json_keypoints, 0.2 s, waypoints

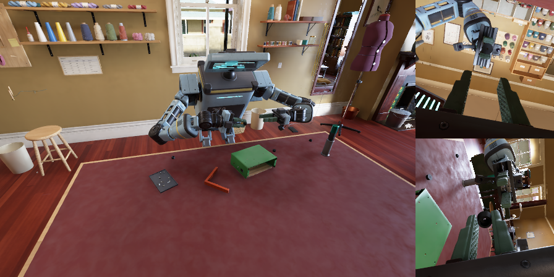R 436 -14 255, 2 98 -19, 1 19 98, 19. L 440 99 275, -3 -100 0, 100 -3 0, 36. Base. Camera 1260 -399 688, -84 20 -51, 23 97 0
{"right": {"points": [433.6, -131.7, 277.8, 435.7, -17.5, 236.1, 436.2, -10.2, 274.3]}, "left": {"points": [443.4, 218.7, 275.1, 468.2, 98.0, 275.2, 411.8, 99.6, 275.3]}, "base": [0.0, 0.0, 0.000]}

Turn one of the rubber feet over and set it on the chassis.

{"right": {"points": [433.3, -92.5, 283.7, 434.9, 5.4, 212.0, 435.7, 21.7, 243.0]}, "left": {"points": [445.2, 269.8, 275.9, 469.7, 149.0, 276.2, 413.4, 150.7, 276.3]}, "base": [0.0, -0.1, 0.000]}
